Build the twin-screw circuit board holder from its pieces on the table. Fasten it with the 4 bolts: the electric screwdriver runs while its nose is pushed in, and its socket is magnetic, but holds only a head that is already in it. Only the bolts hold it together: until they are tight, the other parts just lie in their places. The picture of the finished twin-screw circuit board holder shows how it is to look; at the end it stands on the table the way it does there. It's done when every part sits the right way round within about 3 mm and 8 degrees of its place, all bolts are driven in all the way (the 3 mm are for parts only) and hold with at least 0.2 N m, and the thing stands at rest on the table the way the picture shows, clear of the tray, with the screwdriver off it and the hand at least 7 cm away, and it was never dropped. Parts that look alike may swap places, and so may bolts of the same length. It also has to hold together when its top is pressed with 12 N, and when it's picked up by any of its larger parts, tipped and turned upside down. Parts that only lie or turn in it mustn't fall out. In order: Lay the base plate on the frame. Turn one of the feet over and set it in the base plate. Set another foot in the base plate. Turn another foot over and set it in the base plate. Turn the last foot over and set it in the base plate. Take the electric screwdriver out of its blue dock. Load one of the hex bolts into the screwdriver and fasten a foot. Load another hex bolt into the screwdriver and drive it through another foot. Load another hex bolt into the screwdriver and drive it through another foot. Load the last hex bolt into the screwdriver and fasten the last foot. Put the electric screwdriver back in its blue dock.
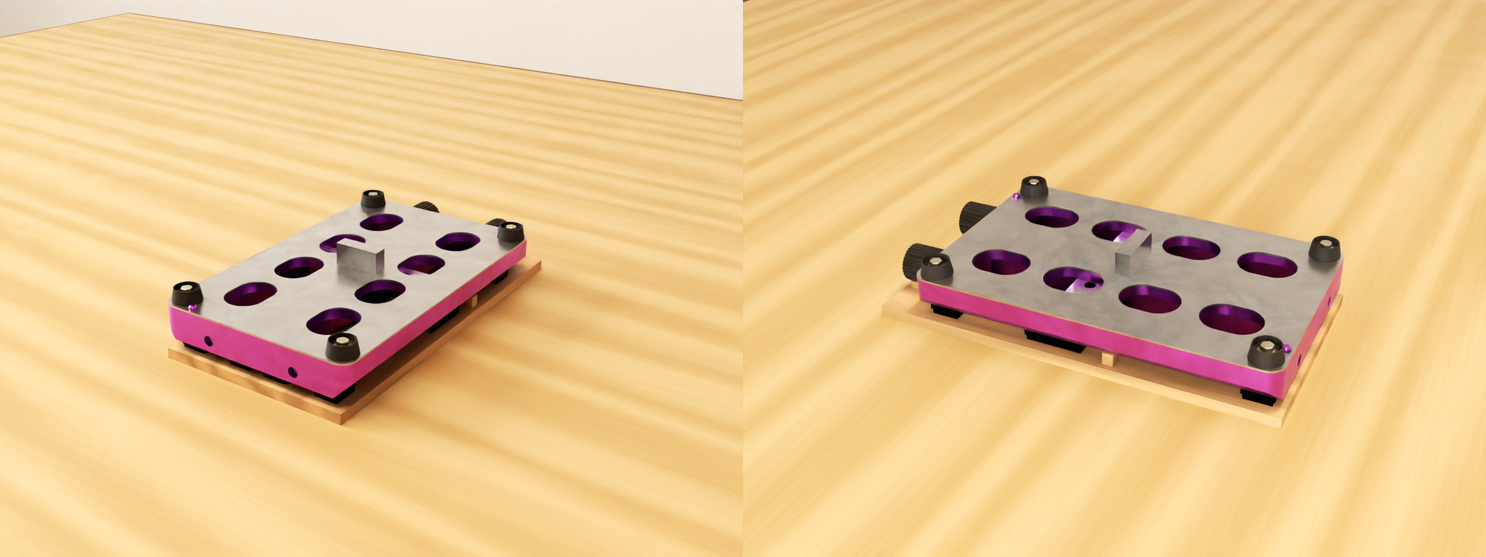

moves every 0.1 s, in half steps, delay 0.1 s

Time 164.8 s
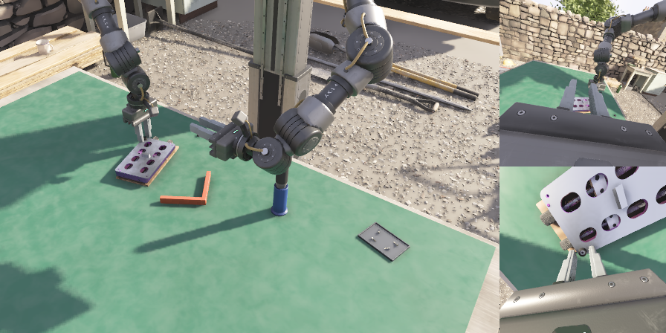C539 R411717564500600500443500418024e380603594 L465649485418500558558499582024e563605489

R501484502
R500478500
R499474498
R499476498
R500482500
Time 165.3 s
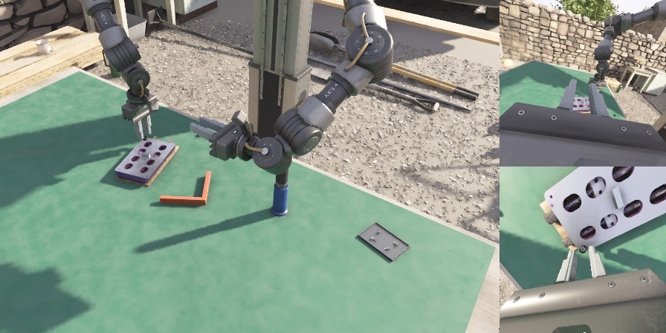C539 R412713564500600500443500418024e379600594 L465649485418500558558499582024e563605489

hold
hold
hold
hold
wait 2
R500500503 L498500501 B499500496
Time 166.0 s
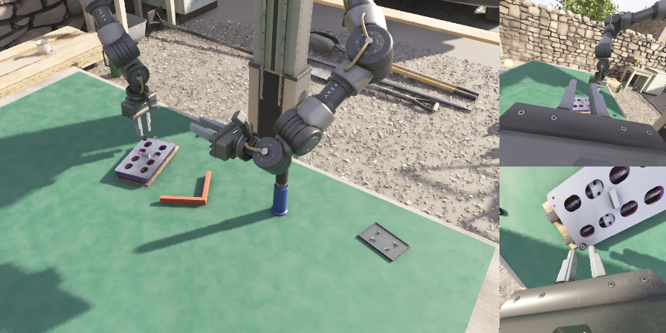C539 R412711564500600500443500418024e378599594 L465649485418500558558499582024e563605489

R495500510500504500500 L488500505500502500500 B498500485
R487500525500508500500 L468498512500506500500 B495500470
R478500538500510500500 L447498522500510500500 B493500455
R475500551500512500500 L436498530499512498500 B490500443
R477500552500512500500 L438498535499514498500 B489501434
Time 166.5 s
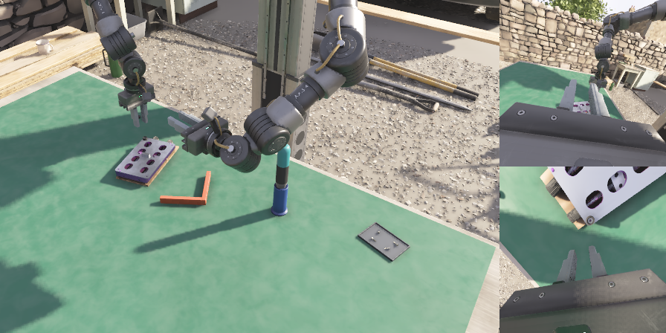C539 R406711580500600500431500427024e375598609 L447649495427500569569499573024e548605487

R484500546500512500500 L450498533500512500500 B488501428
R492500536500510500500 L464498526500508500500 B487501424
R498500523 L480500517500504500500 B487501426
B488501430
R503498495500498500500 L505500496 B490501436
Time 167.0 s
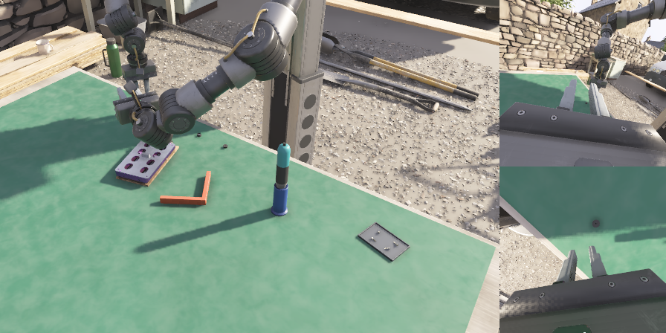C539 R402711626500600500410500457024e381598666 L410649532457500590590499543024e497605493

R503500482500496500500 L514500483500496500500 B491501445
R501500467500494500500 L523502469500492500500 B493500459
R500500457500490500500 L534502457500490500500 B495500472
R499498448500488500500 L543500446500488500500 B498500488
R499498445500486500500 L545500442500486500500
